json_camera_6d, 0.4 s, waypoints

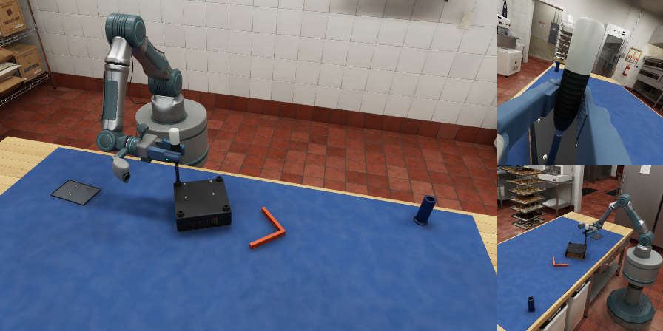R -231 -31 1169, 95 22 -21, -30 55 -78, 26. Base. Camera 884, 3 -81 -59
{"arm": {"position": [-0.231, -0.031, 1.169], "rotation": [0.051, -0.805, -0.591, -0.299, 0.553, -0.778], "gripper": 0.026}, "base": [0.000, 0.000, 0.000]}

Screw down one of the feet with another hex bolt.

{"arm": {"position": [-0.232, -0.032, 1.172], "rotation": [0.046, -0.803, -0.594, -0.299, 0.556, -0.776], "gripper": 0.000}, "base": [0.000, 0.000, 0.000]}
